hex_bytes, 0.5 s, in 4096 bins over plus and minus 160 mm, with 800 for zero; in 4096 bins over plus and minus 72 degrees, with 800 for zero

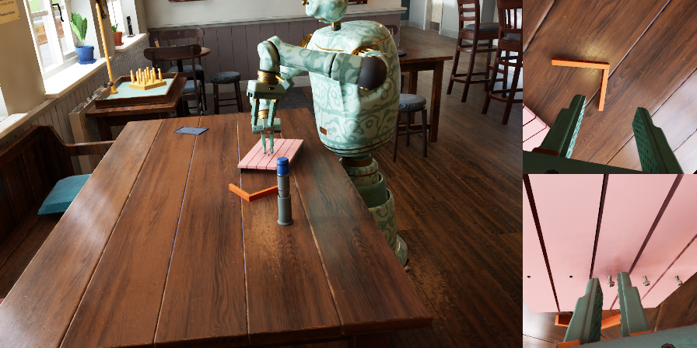R -13 626 1704, 1 82 -57, 100 3 7, 16. L -23 413 1384, -20 98 -7, -86 -21 -47, 47. Base. Camera 683, -2 39 92, 100 6 0

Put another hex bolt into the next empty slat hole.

93C6525AB7FB7E0A56D18800800800800800800930800800800
